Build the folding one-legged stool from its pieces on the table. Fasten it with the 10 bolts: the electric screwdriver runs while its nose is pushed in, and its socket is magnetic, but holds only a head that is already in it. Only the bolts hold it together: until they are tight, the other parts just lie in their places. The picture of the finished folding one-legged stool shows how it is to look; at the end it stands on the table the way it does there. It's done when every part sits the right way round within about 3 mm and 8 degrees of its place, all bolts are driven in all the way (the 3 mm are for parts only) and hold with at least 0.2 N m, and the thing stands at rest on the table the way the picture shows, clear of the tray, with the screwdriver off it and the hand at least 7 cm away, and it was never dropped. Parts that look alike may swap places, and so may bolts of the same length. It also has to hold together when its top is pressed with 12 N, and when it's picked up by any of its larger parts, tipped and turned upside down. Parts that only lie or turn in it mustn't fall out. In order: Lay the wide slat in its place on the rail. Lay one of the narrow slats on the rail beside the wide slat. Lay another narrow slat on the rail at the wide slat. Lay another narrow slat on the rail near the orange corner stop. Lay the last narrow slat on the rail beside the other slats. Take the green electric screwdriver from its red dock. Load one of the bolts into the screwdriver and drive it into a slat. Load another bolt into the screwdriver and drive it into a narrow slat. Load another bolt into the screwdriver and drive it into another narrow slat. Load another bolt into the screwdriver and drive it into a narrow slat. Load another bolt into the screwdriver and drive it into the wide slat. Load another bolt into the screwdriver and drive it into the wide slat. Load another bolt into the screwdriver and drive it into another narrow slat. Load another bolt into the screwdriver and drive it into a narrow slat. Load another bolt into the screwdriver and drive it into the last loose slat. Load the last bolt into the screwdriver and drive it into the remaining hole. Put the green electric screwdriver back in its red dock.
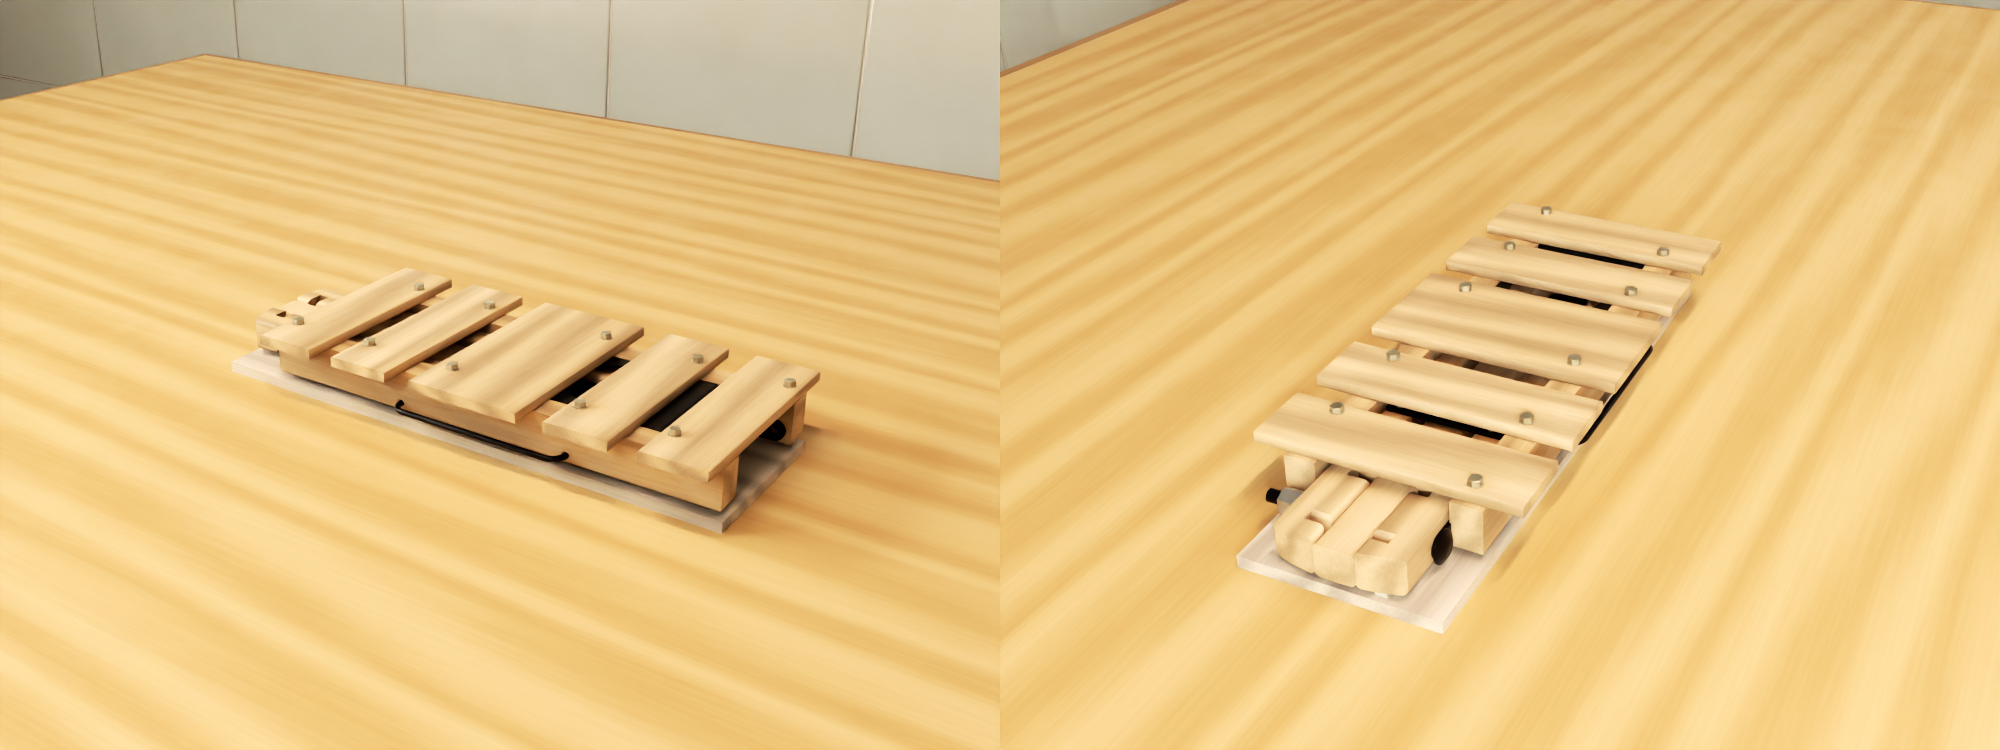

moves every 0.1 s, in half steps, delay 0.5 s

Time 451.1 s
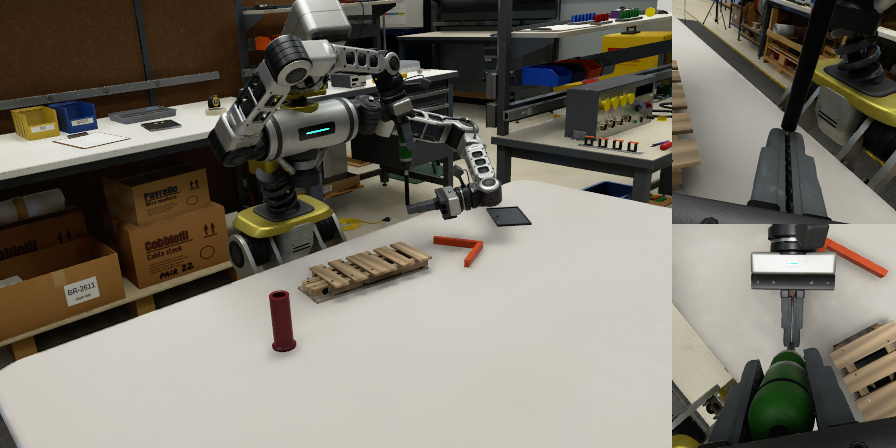C520 R543592644526596507526500403031e475529593 L541633643401516501501500600002e589600710

hold
hold
hold
hold
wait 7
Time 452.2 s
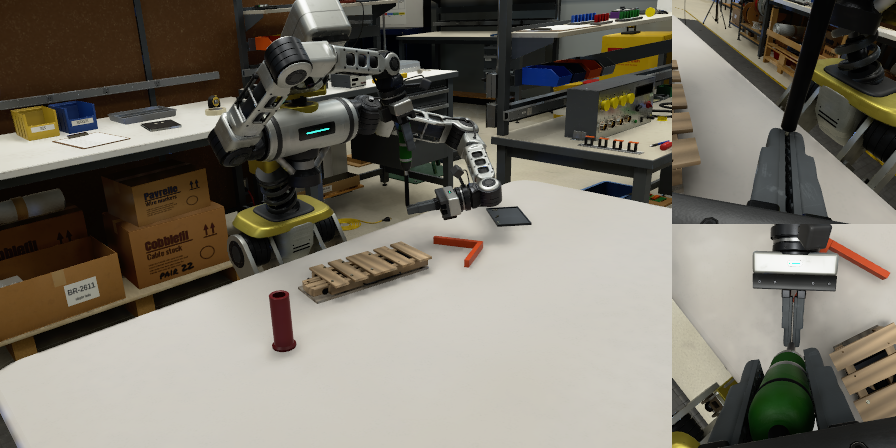C520 R543592644525596507526500403031e475529593 L541633643401516501501500600002e589600710

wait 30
L500500500500500500514
L500500500500500500512
hold
R497486494 L516500501
R495470483 L539502501495502497500e503490493
R489476457 L548504508486508492500
R480498430 L543508515478512488500
R475516413 L536508518473514484500
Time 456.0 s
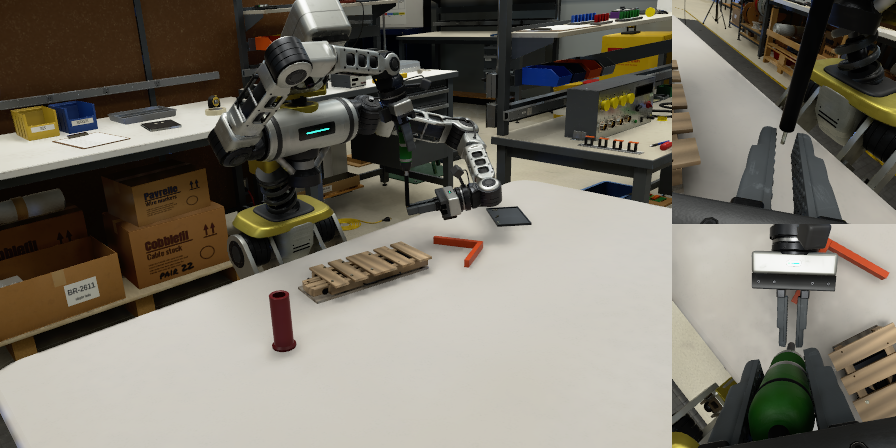C520 R543592644526596506526499403031e475529593 L541633643401516501501500600014e589600710

R474520409 L530508519470516481500
R476524407 L528510520468516481500
R475524403 L528510520469516483500
R475524403 L528508520471514483500
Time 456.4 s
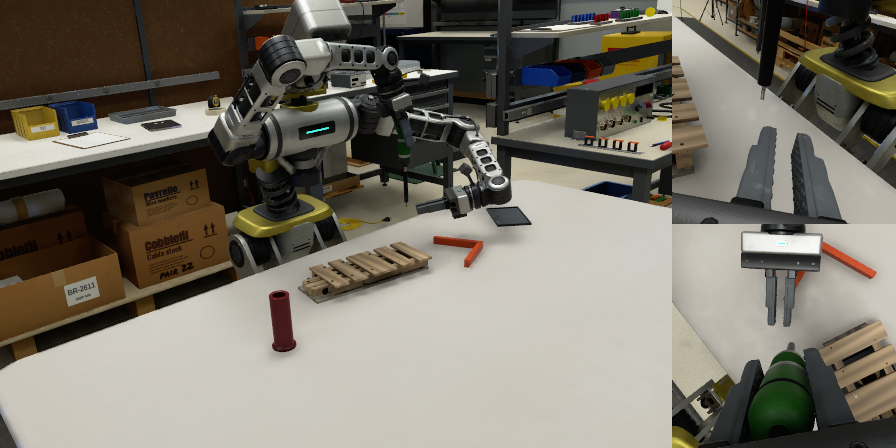C520 R540589633526596506525500403031e470529587 L550635646403523504507512599014e589598710

R475524405e448526460 L528506520471514483500
R480528418 L528506520471516483500
R484530432 L528508520471516483500
R490532455 L527508518468514481500
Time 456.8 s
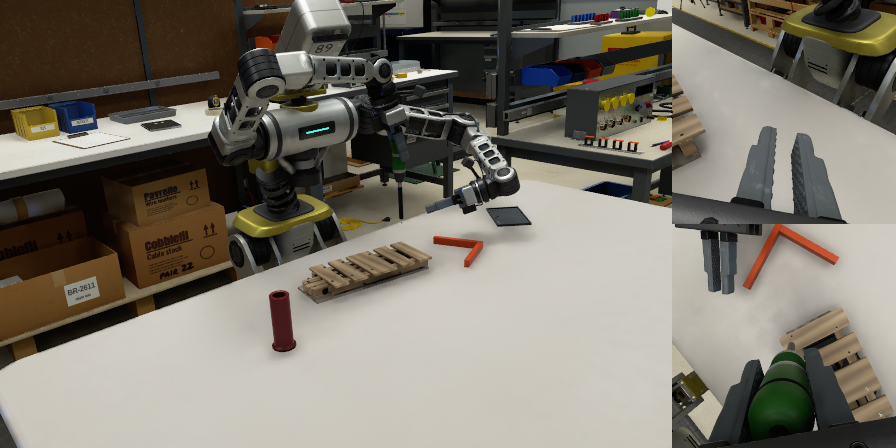C520 R535594615526596506526500403031e459534575 L555636649407535508519530594014e589596712

R496532478 L525508518469514483500
R499520494 L527506518471516483500
L529506517471516483500
R500498500 L529506517471518483500
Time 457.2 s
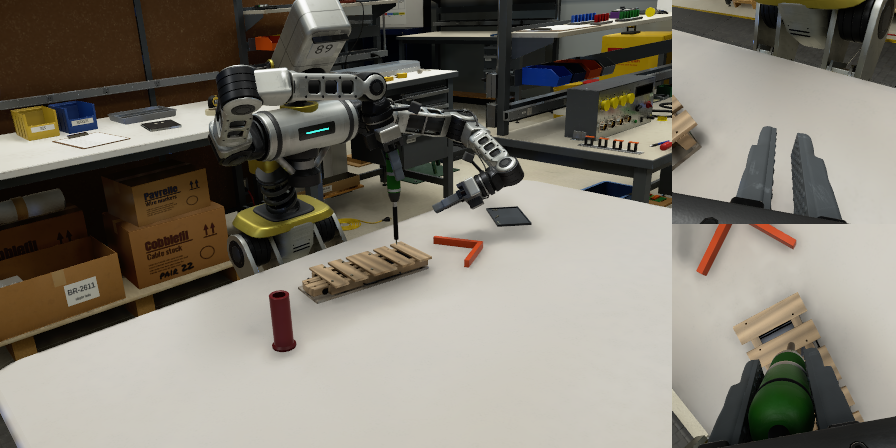C520 R530601596526596506526500403031e450541567 L562638654414550508535548580014e589594716

L530508519473518482500
L530508519475520482500
L530506519475522482500
L530506519477524482500
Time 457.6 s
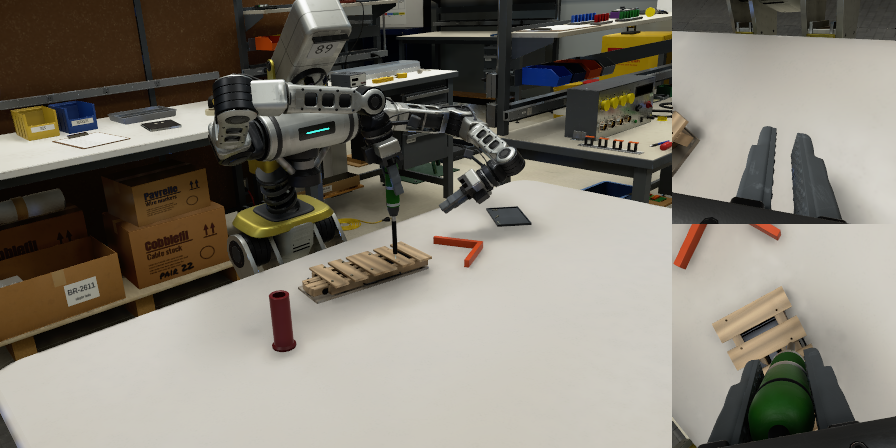C520 R530605594526596506526500403031e449543565 L567639657421561505549558566014e588591721

L530506521479524481500
L530506519479526483500
L530506519481528483500
L530506519483528483500
